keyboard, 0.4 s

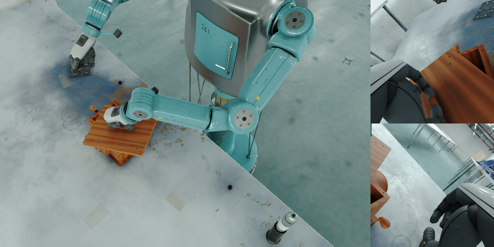R -358 801 820, -11 98 -15, -59 -18 -78, 3, tips 18 34 107, 18 60 108, 6 43 74. L -205 843 599, 2 100 7, 97 0 -25, 5, tips 19 -32 107, 19 -60 109, 6 -45 63. Base. Camera 1042, 1 80 59, 100 -1 0

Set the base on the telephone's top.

R> x1 L> a13 w21 e10 l1 x5
